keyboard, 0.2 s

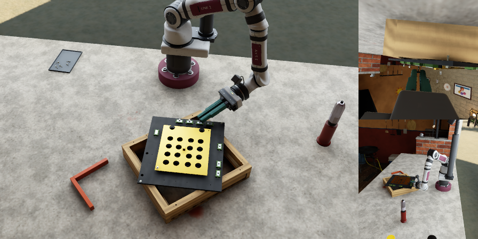R 79 871 816, -82 30 -49, 51 -1 -86, 6. Camera 966, 0 73 68, 100 0 0

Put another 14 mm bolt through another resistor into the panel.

> f2 x6
